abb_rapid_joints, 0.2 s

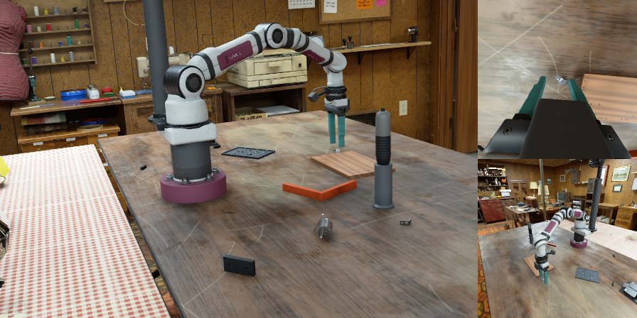R joints -20 67 51 -20 73 0, 516 192 31, 0 0 -100, 0 -100 0, 48. Camera -315 -1402 450, 29 92 -25, 95 -32 -7
MoveAbsJ [-20.4,67.3,50.6,-20.3,73.0,0.1], vmax, fine, tool0;
g_MoveTo 47.5;

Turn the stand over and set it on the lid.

MoveAbsJ [-20.4,67.1,51.2,-20.1,72.5,2.2], vmax, fine, tool0;
g_MoveTo 32.5;
